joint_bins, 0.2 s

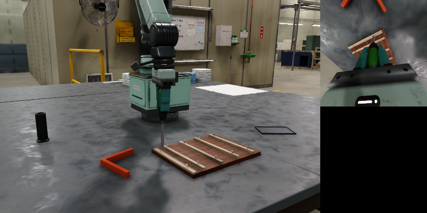R joints 43 43 24 101 -25 42 -83, 447 -244 182, -1 0 -100, -98 21 1, 29. Camera 1164 -663 371, -85 48 -22, 50 87 0

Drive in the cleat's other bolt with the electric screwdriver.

120 135 130 104 131 145 128 1
